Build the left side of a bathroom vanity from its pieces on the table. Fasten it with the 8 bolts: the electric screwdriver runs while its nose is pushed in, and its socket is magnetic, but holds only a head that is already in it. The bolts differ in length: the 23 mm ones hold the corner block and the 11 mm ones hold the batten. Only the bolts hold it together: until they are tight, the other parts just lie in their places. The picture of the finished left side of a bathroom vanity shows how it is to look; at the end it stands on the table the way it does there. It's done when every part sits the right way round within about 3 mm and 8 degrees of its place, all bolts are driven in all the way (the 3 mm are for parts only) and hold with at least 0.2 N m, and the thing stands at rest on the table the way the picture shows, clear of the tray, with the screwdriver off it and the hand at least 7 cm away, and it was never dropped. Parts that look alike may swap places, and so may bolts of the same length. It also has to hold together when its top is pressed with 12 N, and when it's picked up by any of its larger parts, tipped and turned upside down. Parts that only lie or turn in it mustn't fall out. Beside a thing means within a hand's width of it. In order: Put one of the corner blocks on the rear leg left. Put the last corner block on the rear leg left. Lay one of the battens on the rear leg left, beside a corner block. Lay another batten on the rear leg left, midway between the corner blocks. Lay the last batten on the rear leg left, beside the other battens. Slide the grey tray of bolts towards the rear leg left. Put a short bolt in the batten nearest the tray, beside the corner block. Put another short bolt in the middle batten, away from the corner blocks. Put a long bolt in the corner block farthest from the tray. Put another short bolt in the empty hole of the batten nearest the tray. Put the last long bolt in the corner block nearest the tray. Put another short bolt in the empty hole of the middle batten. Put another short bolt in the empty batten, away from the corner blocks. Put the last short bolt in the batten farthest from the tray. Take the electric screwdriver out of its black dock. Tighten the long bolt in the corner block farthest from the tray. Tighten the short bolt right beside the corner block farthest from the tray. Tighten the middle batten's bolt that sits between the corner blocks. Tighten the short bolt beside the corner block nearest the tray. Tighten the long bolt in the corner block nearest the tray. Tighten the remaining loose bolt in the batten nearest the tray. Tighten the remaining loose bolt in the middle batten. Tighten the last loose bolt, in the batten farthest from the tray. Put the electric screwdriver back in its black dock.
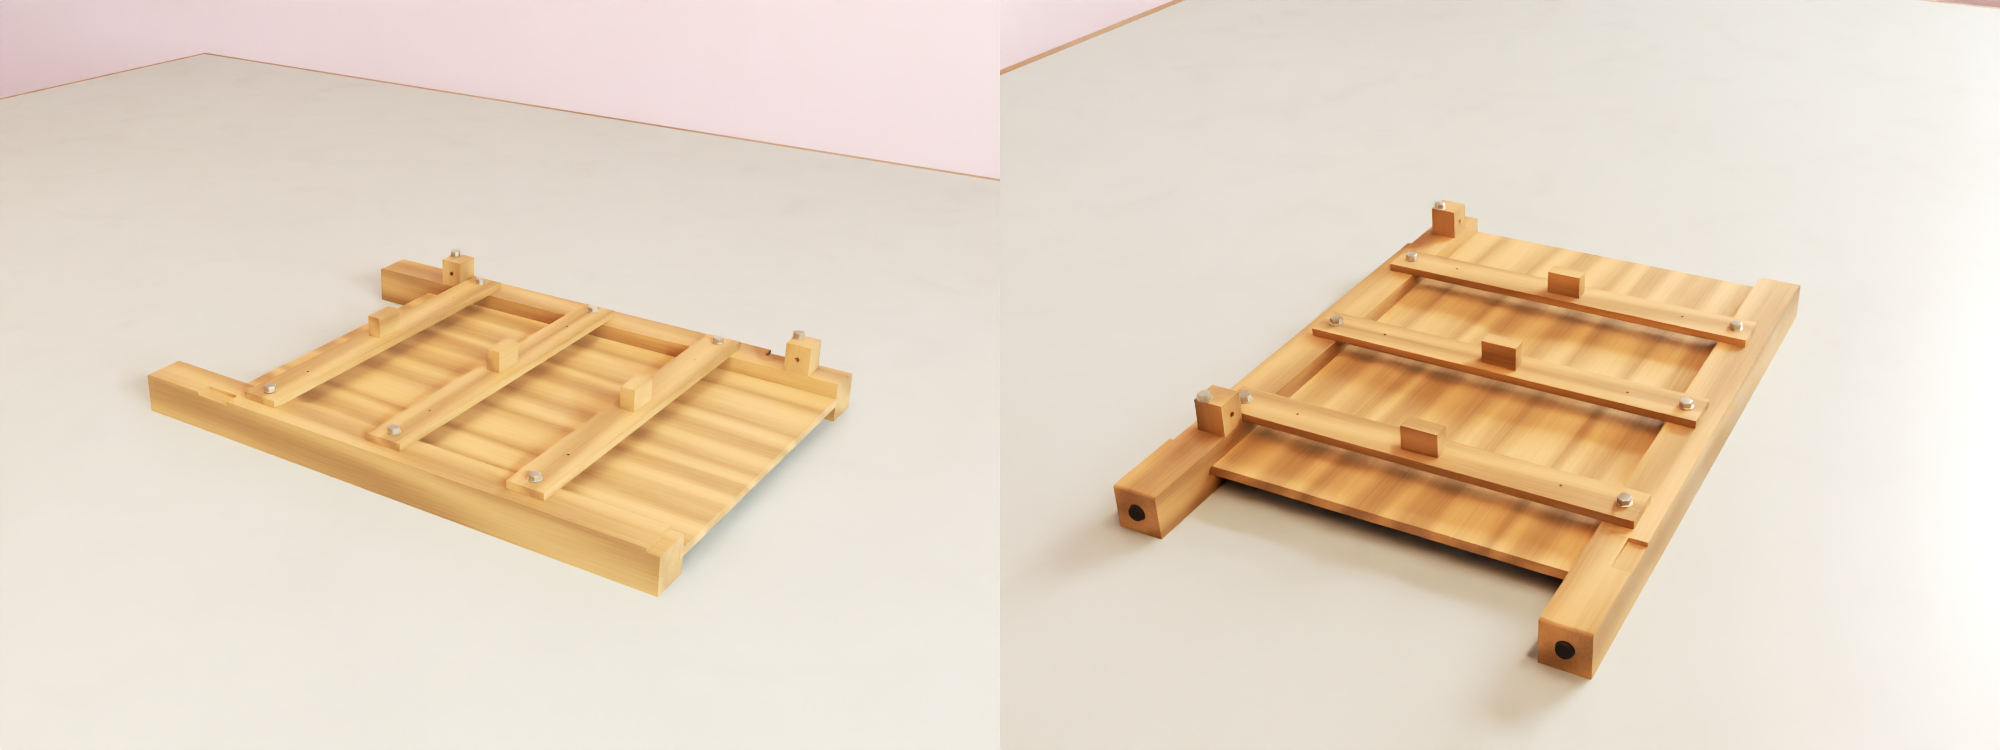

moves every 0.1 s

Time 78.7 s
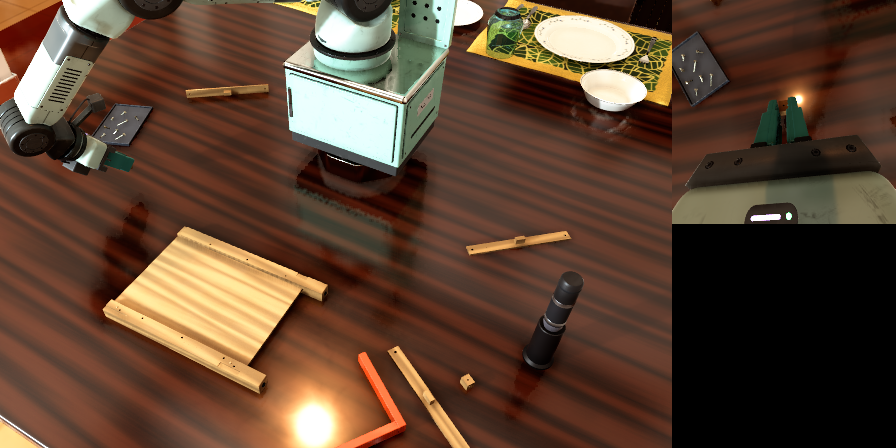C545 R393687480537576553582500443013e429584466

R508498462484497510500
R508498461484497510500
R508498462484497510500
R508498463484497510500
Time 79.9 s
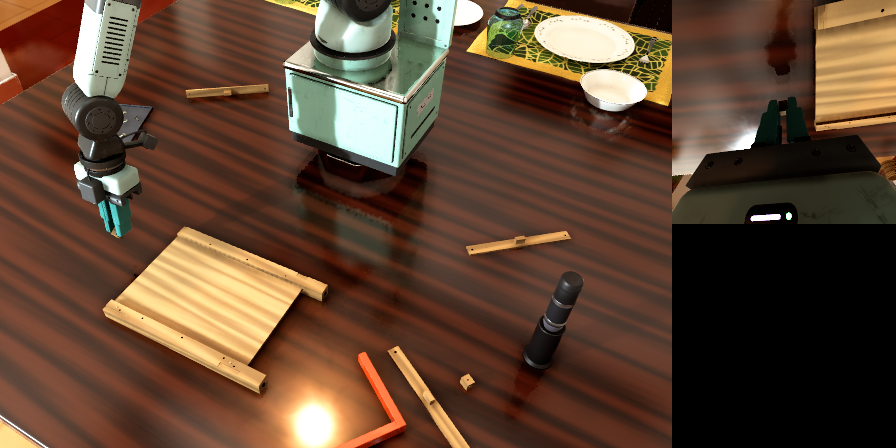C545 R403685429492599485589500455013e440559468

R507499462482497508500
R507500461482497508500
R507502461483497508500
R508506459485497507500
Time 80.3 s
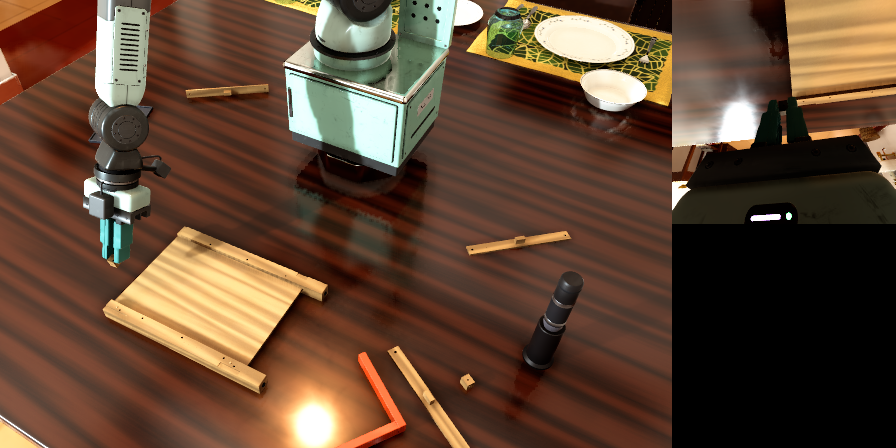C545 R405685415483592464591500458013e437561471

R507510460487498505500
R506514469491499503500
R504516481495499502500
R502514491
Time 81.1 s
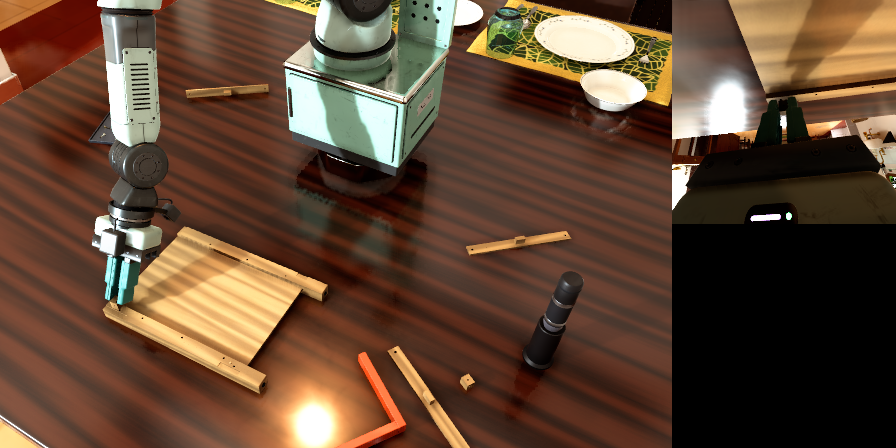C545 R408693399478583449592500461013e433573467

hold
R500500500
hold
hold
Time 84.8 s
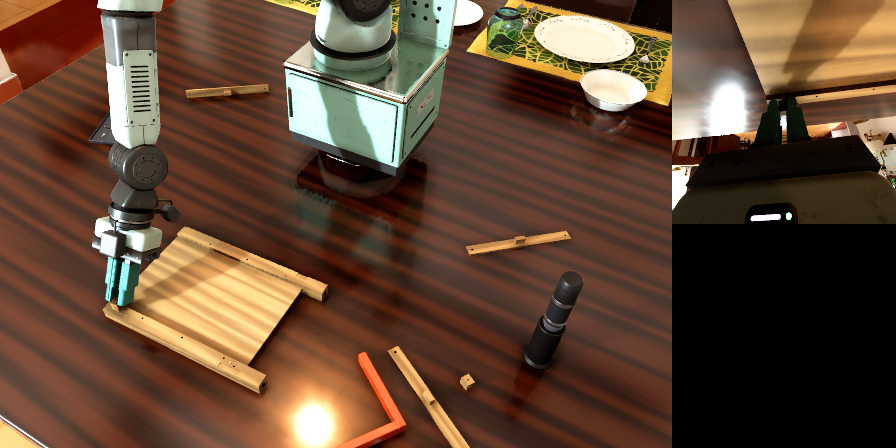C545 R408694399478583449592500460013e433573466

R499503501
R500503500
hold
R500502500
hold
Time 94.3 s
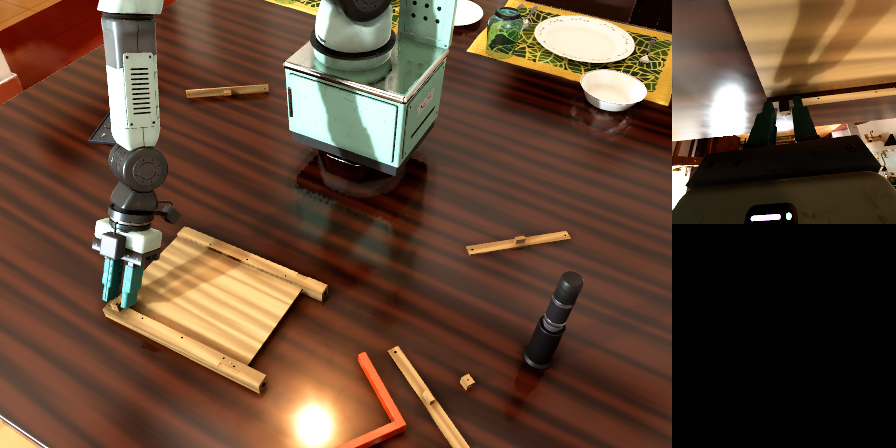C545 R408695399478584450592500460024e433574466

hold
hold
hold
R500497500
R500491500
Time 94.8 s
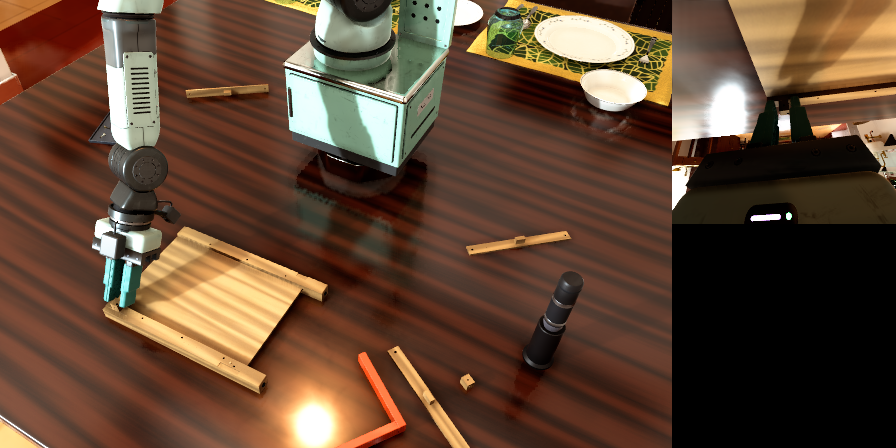C545 R408694399478584450592501460020e433573466

R506483499
R517477496499499500500
R531478492499497500500
R545485489499495500500
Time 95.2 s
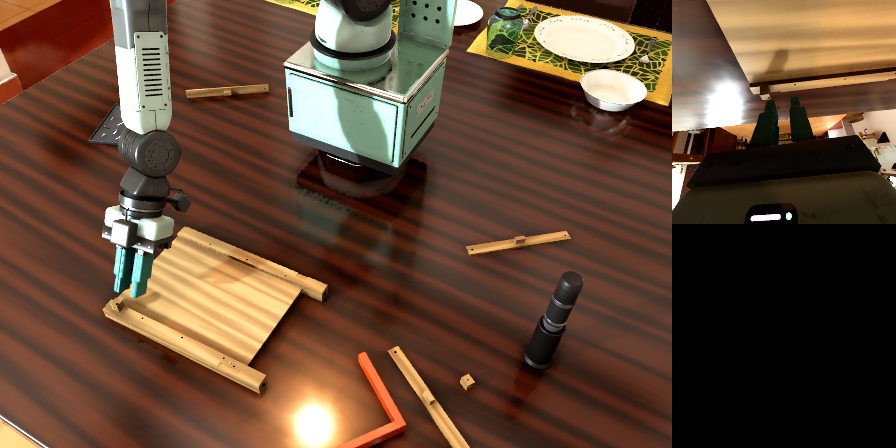C545 R417685397479583448593500463020e438565465

R553493488499492500500
R558498486498489500500
R555500486497489501505
R557501487497488501500
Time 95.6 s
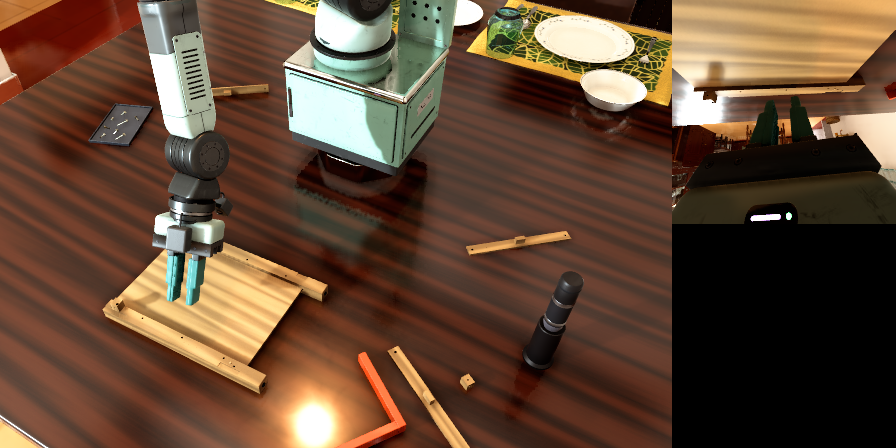C545 R437684392485582444597500475021e445562459

R559501487497488500500
R556501487497488500497
R556501486497488500500
R557500486498488500500
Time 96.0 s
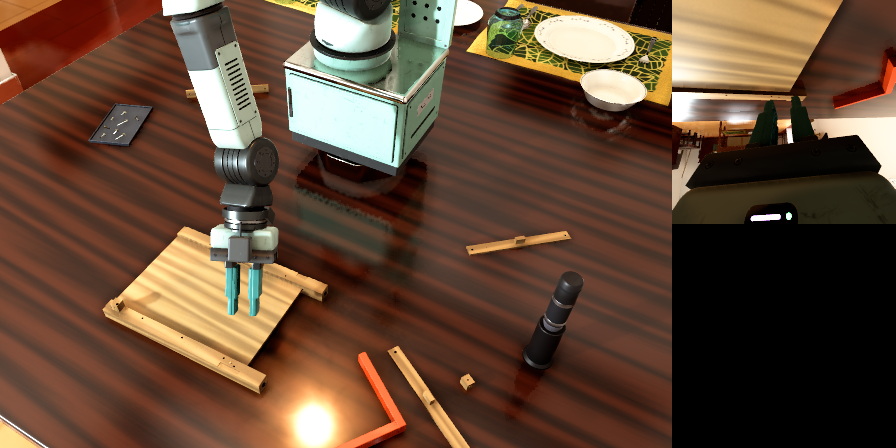C545 R465685386497579438600500495022e452563451

R557500486498488500500
R557501487497488500500
R557501487497488499500
R559501487497488499500
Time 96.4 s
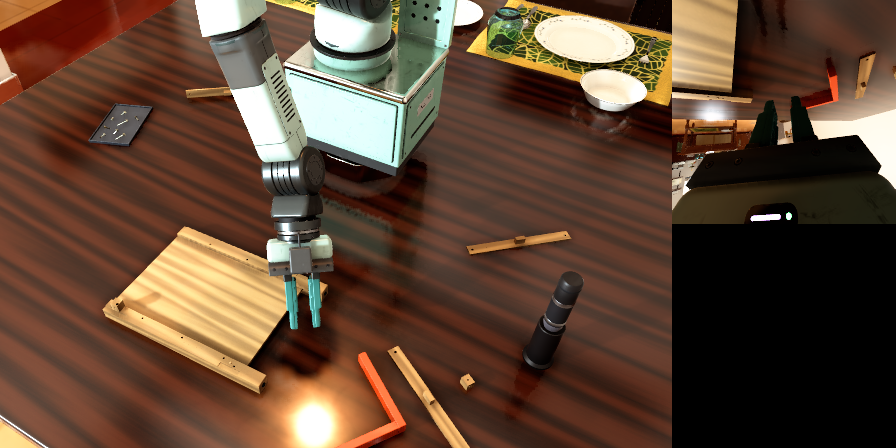C545 R486685381507577436600500510022e461565443

R557501486497488500500
R558501486497488500500
R557501486498488499500
R556500487498488499500
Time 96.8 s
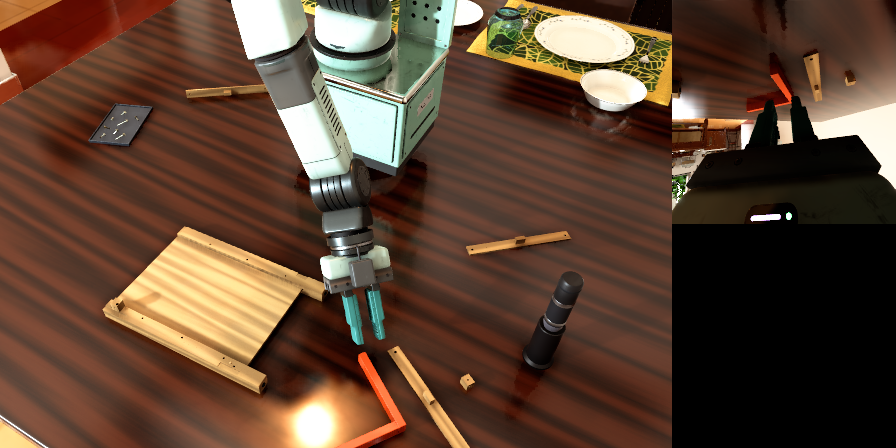C545 R510685375518574436596500527022e473568435

R556501487497488499500
R556502487497489499500
R556505487498490499500
R553508488499492499500
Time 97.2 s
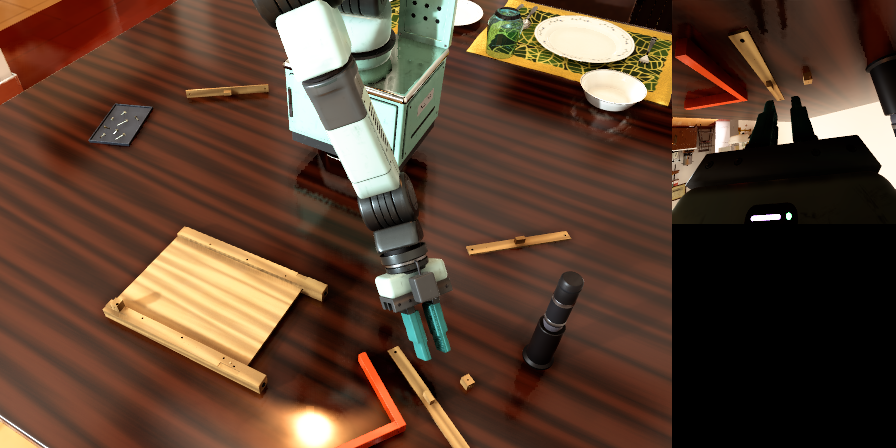C545 R537687369530572437590500544022e485572428

R542514491499495499500
R529517494499497499500
R516517497
R506513499
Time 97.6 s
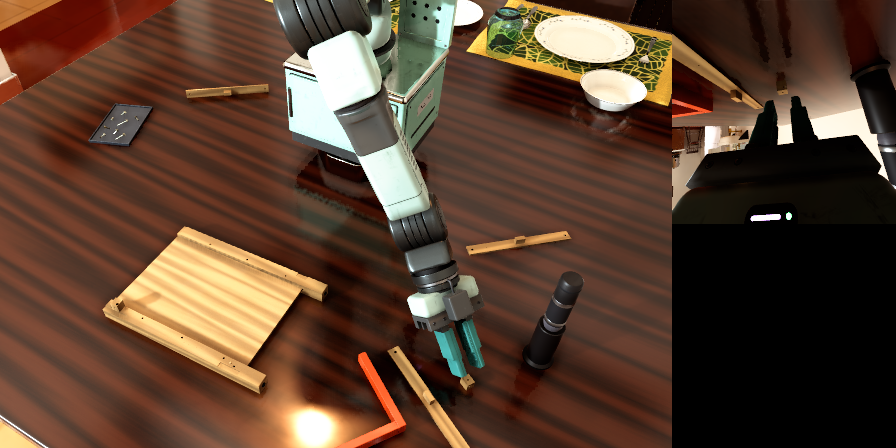C545 R548693366534571438588499547022e494580424

R501509500
R499505500
hold
R500501500
hold
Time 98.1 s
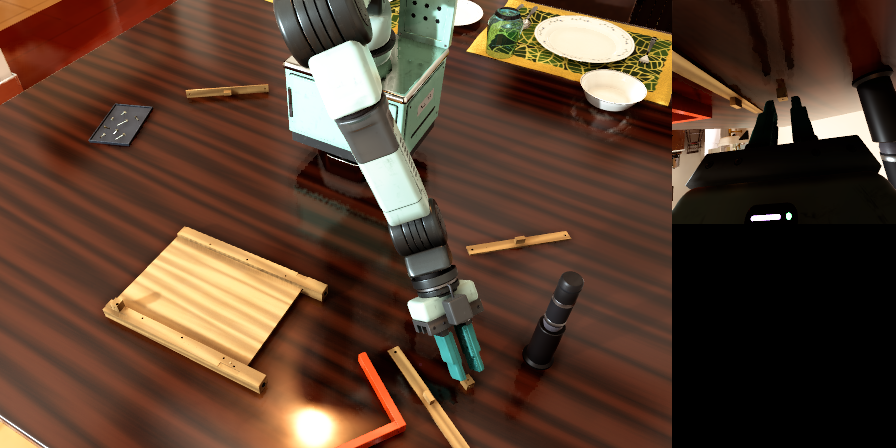C545 R548695366533571438588499547022e494582423

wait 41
R499501500
R499503501
R499506501
R500507500
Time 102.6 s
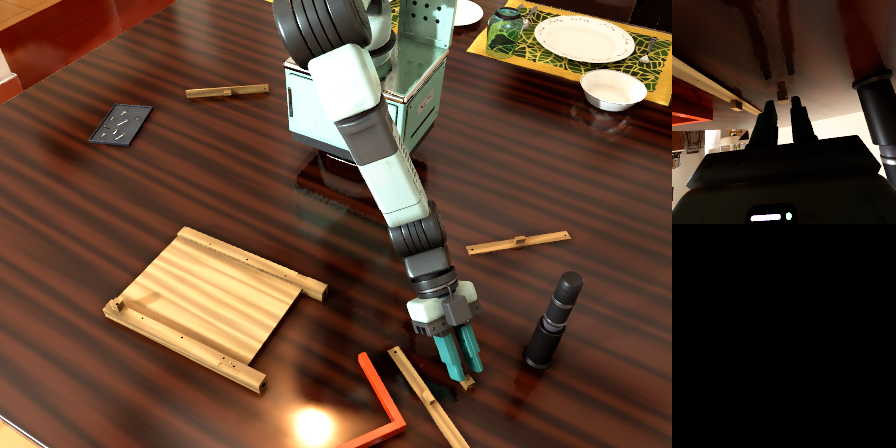C545 R547697367533571438588499547022e494583423

R500506500
R500505500
R500504500
R500502500
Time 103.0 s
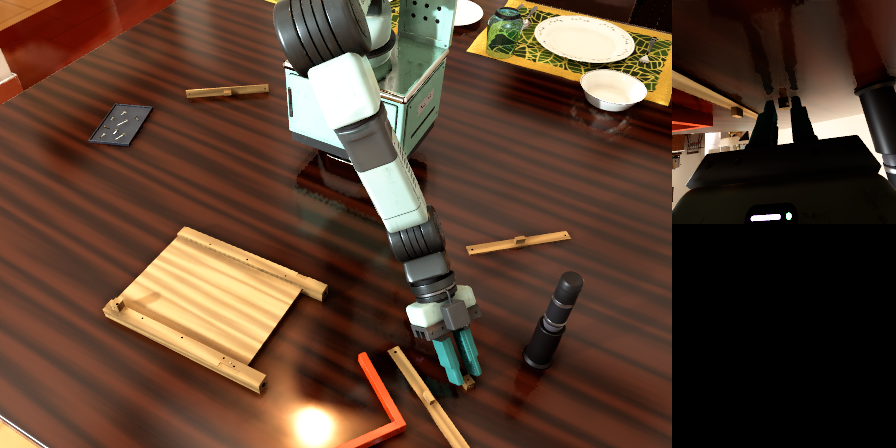C545 R547699367533571438588499547022e494586422

R500501500500500500486
hold
hold
hold
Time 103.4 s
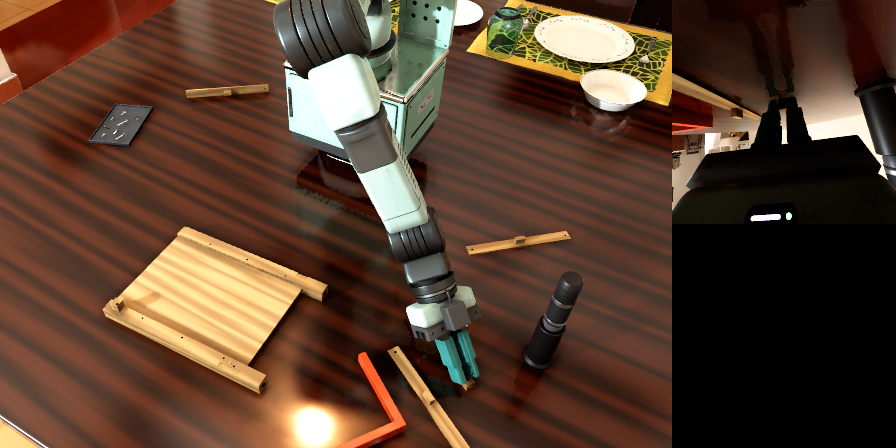C545 R547699367533571438588499547013e494586422

hold
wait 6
Re513494500
hold
hold
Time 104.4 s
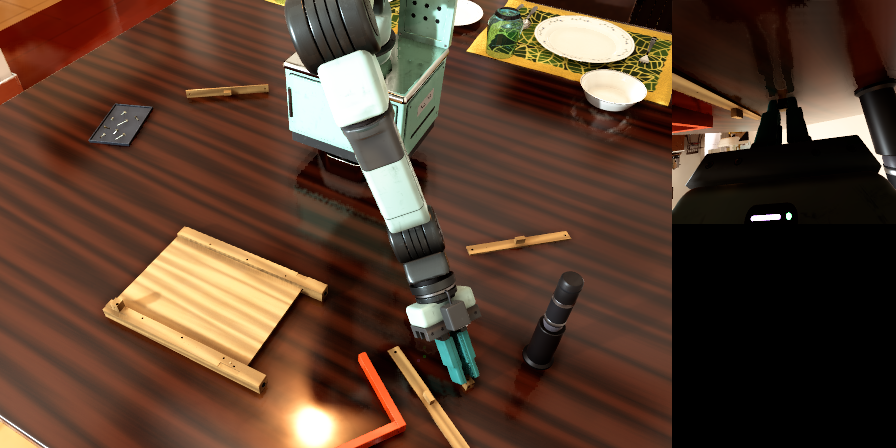C545 R547699367534571438588499547013e497584422

hold
hold
R500496500
R500490501
R496485504504501502500
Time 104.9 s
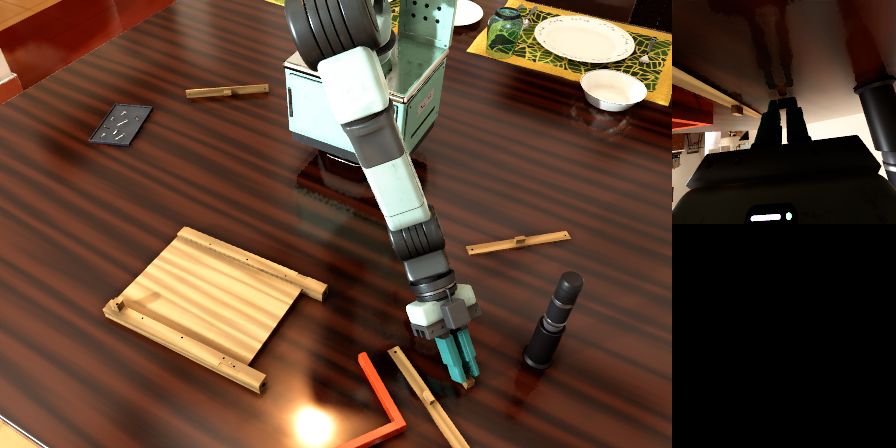C545 R547697367533571438588500547013e497583423

R491483508509503504500
R488485509512504506500
R486491511515505508500
R487494511517505508500
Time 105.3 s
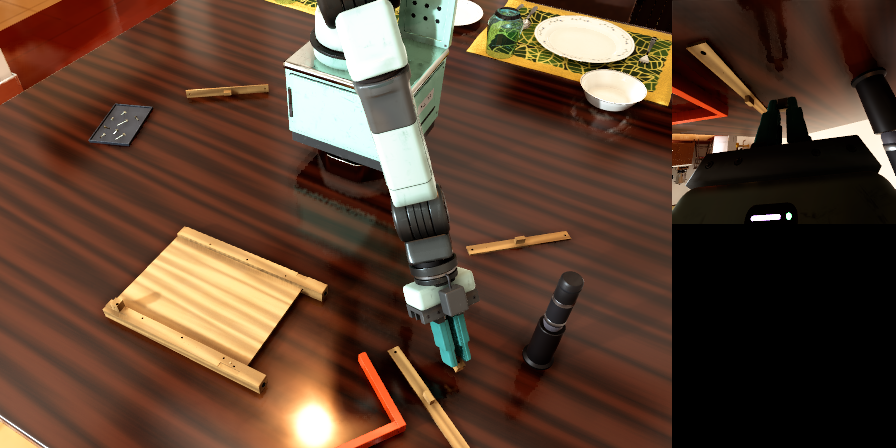C545 R543692371524582449591499542013e505570427

R487495510517506507500
R487496510516506507500
R487497510517505507500
R487499510517505507500
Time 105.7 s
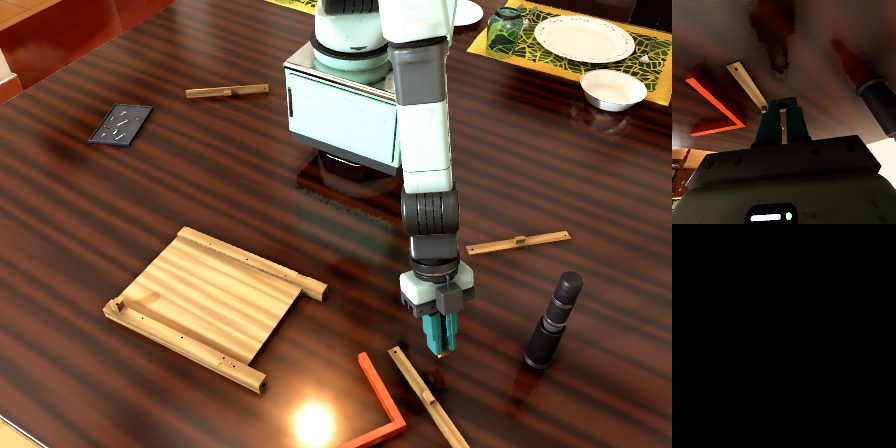C545 R538690375514593466593499535013e519563431

R487498511517506507500
R487499511517506506500
R486499510517505505500
R486500510518505505500
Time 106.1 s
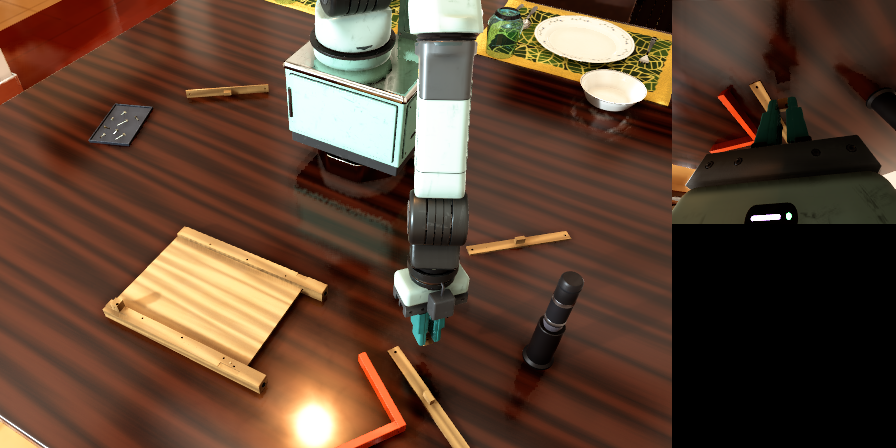C545 R532689379503600492596499527013e528565432

R486501511518505505500
R486501511518505504500
R486501511518506504500
R486501511518506504500
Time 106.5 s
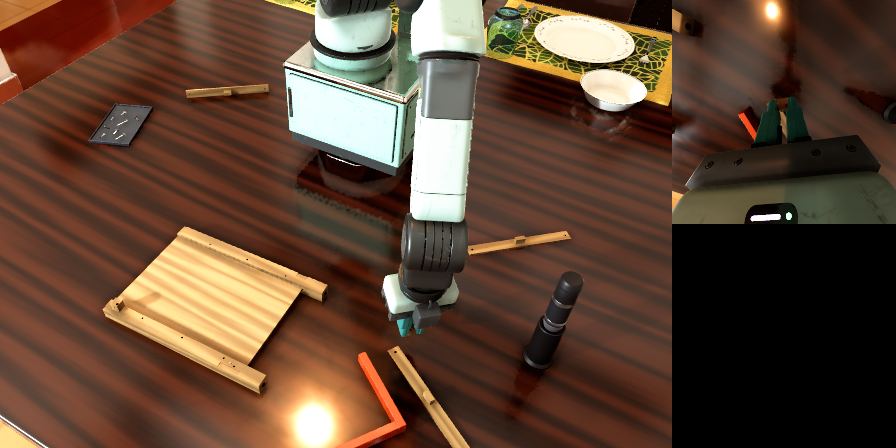C545 R526689383497599515598499520013e530573429

R486502511518505503500
R485502511518505503500
R486503511518506502500
R487503511518506502500
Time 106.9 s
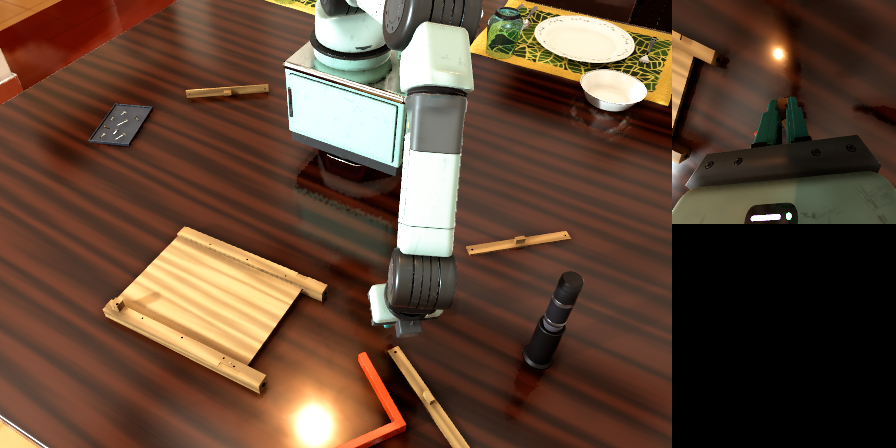C545 R520690389495590543599500511013e526584424

R487504511518505502500
R487506511517505501500
R486508511516505501500
R489510510513504500500
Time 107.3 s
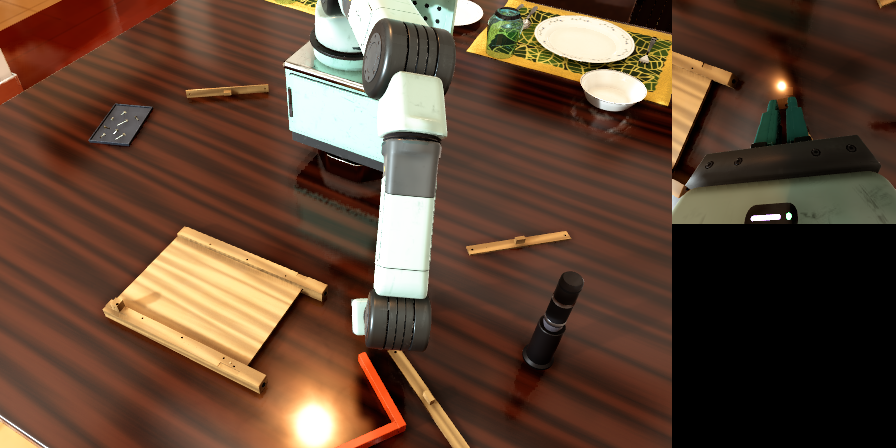C545 R514692393498577564600500503013e520599421

R491513508509503500500
R494512505505502500500
R497509502
R500507500
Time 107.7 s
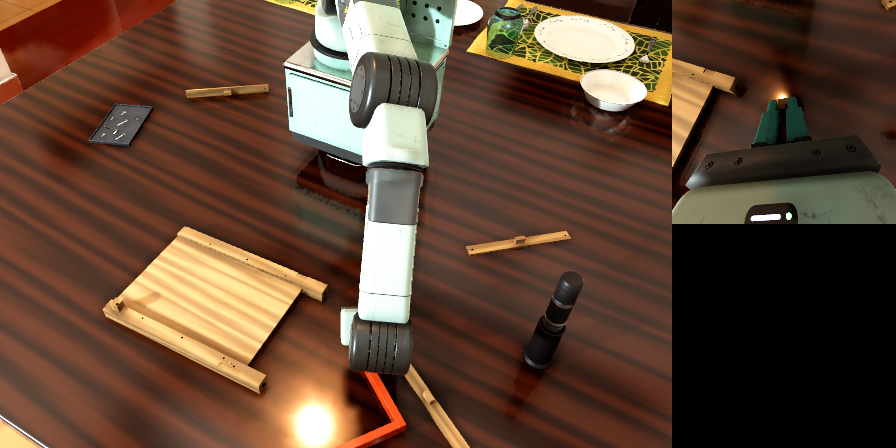C545 R511697395500570571600500500013e516608420

R500505499
R500503500
hold
hold
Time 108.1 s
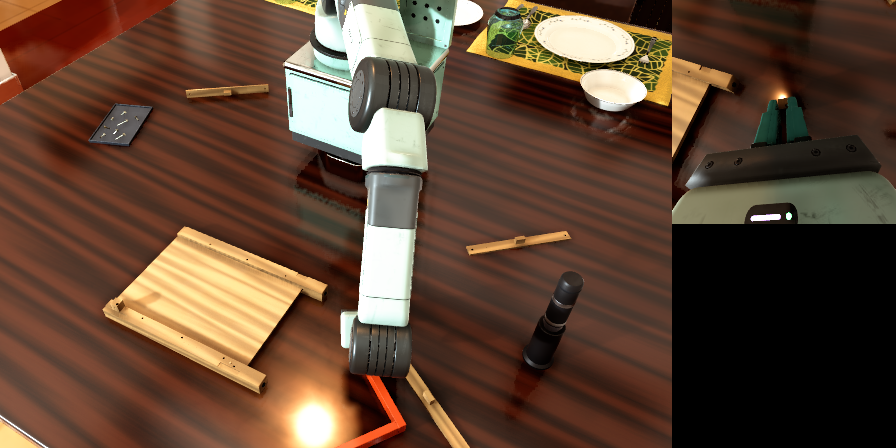C545 R512699395500571571600500500013e516609420

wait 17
R500501500
R500502500
hold
hold
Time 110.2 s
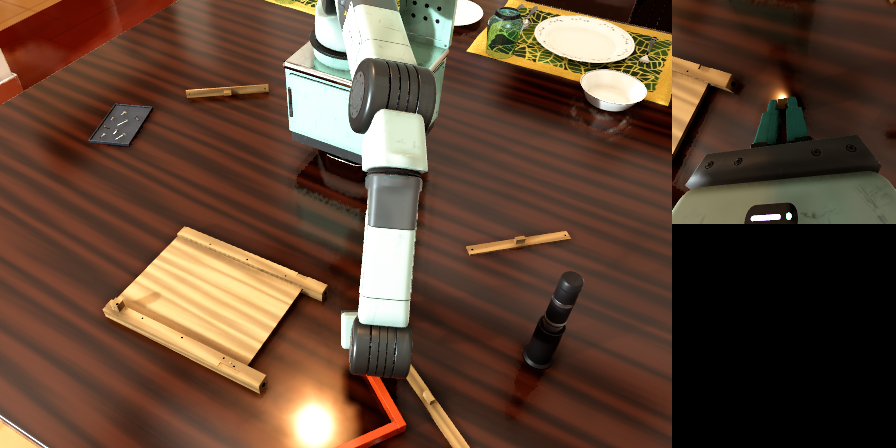C545 R512699395500571571600500500013e516610420

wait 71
R500500500500500500514
R500500500500500500507
hold
hold
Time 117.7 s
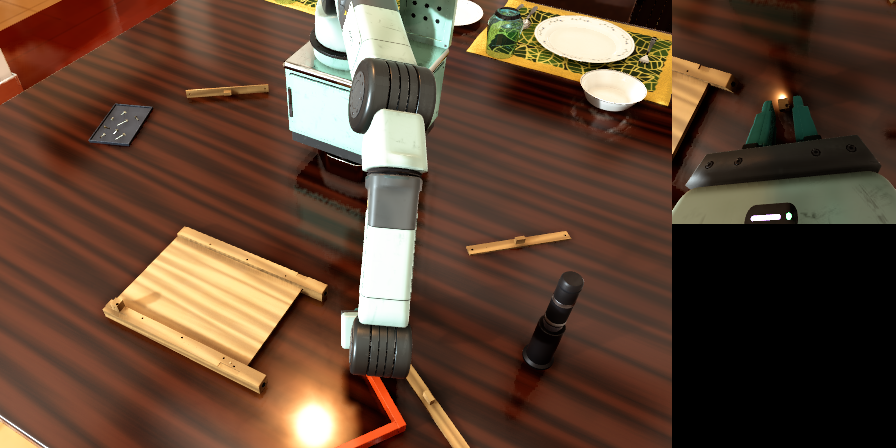C545 R512699395500571571600500500021e516610420

hold
R500496500
R500490500
R500486500496500500500
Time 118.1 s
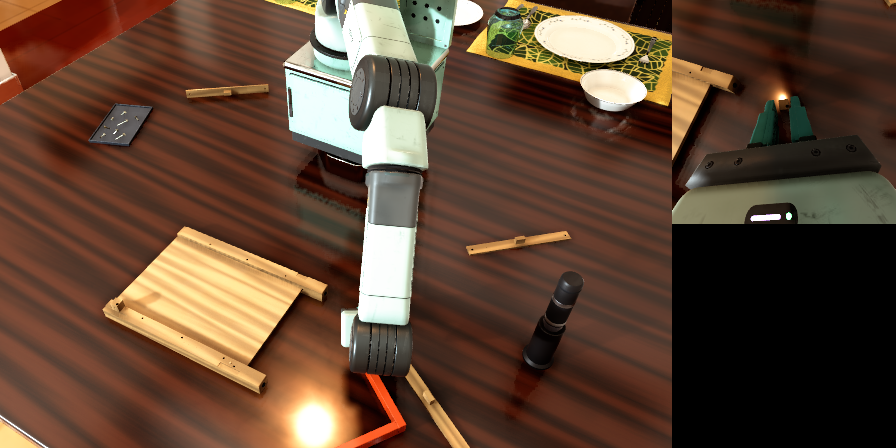C545 R512697395500571571600500500020e516608420

R500486500492500500500
R500486500487500500500
R499488500484500500500
R500488500481500500500
